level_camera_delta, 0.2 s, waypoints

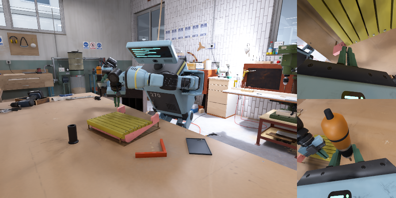R -337 128 1161, -25 57 -79, -95 0 30, 35. L -205 273 1061, -7 93 37, -99 -3 -10, 6. Base. Camera 1153, 0 22 98, 100 0 0

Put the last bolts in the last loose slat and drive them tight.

R500499500500500500465 L487510510504496497494
